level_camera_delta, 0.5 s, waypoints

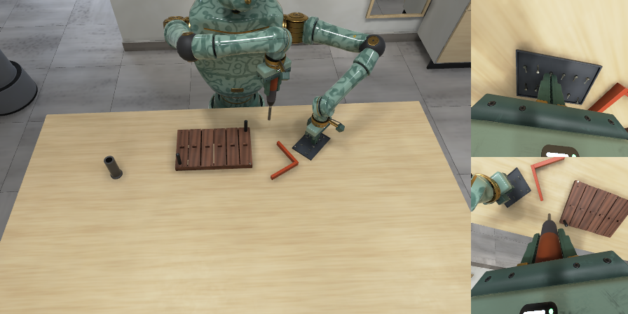R 119 894 927, 0 100 0, -85 0 -53, 34. L 318 1175 910, 0 100 0, -69 0 -73, 2. Base. Camera 1190, -1 82 58, 100 1 0

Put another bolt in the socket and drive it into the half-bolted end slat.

R500499500500500500466 L493483499500513508499
